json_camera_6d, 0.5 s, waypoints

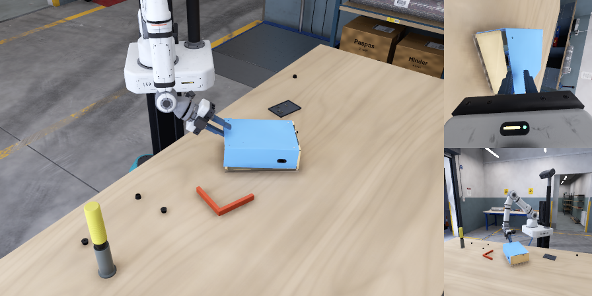R 10 -62 1514, 84 42 34, 54 -68 -50, 24. Base. Camera 978, 0 -80 -60
{"arm": {"position": [0.010, -0.062, 1.514], "rotation": [-0.015, -0.605, 0.796, 0.539, -0.676, -0.503], "gripper": 0.024}, "base": [0.000, 0.000, 0.000]}

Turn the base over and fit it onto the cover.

{"arm": {"position": [0.007, -0.057, 1.518], "rotation": [-0.016, -0.602, 0.799, 0.534, -0.681, -0.502], "gripper": 0.024}, "base": [0.000, 0.000, 0.000]}
